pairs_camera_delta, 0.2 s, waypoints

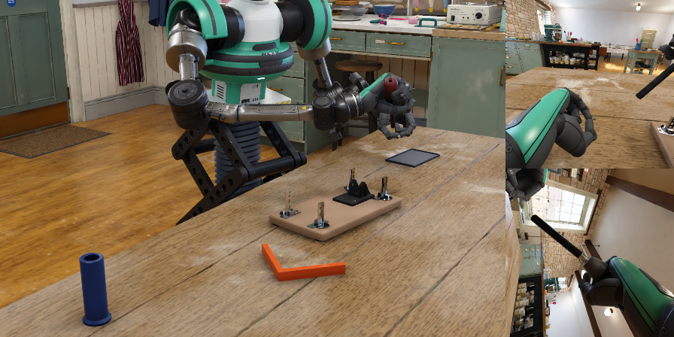R 382 -151 1583, 93 27 -25, 36 -80 47, 0, tips 35 63 103, 20 37 70, 5 35 69, -9 31 65, -21 29 63. L 391 -76 1818, 2 88 -47, -93 19 31, 0, tips 18 -41 105, 19 -54 107, 7 -44 67, -10 -42 60, -21 -41 54. Base. Camera 594, -1 -95 -31

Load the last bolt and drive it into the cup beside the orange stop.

R: position x=+15 y=+6 z=+21 rotation rx=+2.5 ry=+0.3 rz=+0.5 thumb thumb_x=-1 thumb_y=+2 thumb_z=-1 index index_x=+0 index_y=+7 index_z=-14 middle middle_x=+1 middle_y=+7 middle_z=-13 ring ring_x=-1 ring_y=+11 ring_z=-10 little little_x=-1 little_y=+10 little_z=-15 | L: position x=-5 y=-1 z=-8 rotation rx=-7.1 ry=-5.7 rz=+0.0 thumb thumb_x=+0 thumb_y=-2 thumb_z=-1 index index_x=+0 index_y=+1 index_z=+0 middle middle_x=+0 middle_y=-1 middle_z=+0 ring ring_x=+0 ring_y=+0 ring_z=+0 little little_x=-1 little_y=+0 little_z=-1 | base forward=+0 left=+0 turn_left=+0.0
